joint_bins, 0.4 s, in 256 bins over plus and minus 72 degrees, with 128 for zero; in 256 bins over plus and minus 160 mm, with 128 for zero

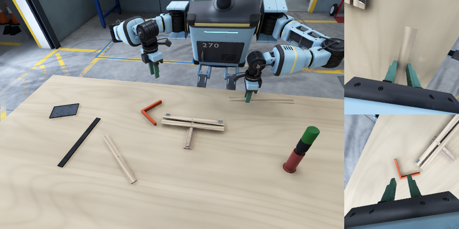R joints 124 58 -74 113 99 -106 98, 461 -285 225, 1 0 -100, 66 76 1, 30. L joints 116 45 -92 127 84 -88 -4, 401 168 75, 1 0 -100, -100 -7 -1, 25. Torso joints 352. Base. Camera 1241 25 767, -68 -21 -70, -23 97 -7

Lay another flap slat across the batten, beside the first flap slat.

139 140 131 128 138 118 91 71 129 99 129 112 130 126 137 1 127 128 128 128
